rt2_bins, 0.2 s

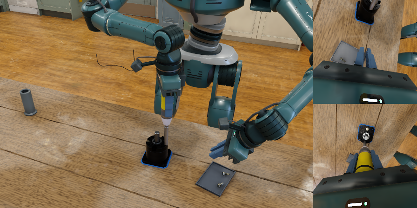R 467 30 197, 0 1 -100, -86 -50 0, 34. L 462 182 76, -16 -61 -78, -98 -2 21, 9. Base. Camera 1140 262 676, -78 -31 -55, -37 93 1

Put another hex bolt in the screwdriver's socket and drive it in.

0 128 128 128 128 128 128 203 128 135 124 155 126 138 233 128 128 128
